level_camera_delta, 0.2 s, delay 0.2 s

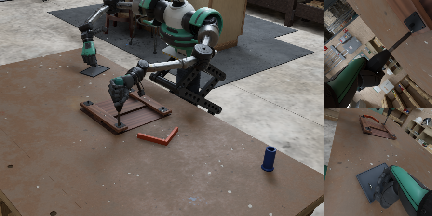R -319 939 2243, 23 97 4, 5 3 -100, 0, tips 18 37 106, 18 58 108, 6 44 74, -10 40 66, -21 39 59. L -123 771 1495, 13 10 -99, 97 -20 10, 0, tips 37 -65 101, 20 -35 72, 5 -34 71, -9 -29 69, -21 -28 68. Base. Camera 1714, 2 47 88, 100 -5 0

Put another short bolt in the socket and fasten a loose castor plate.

R500500500500500500501t500500500i500500500m500500500r500500500l500500499 L500506501501500500500t497494497i502492480m500489483r498489481l498487479
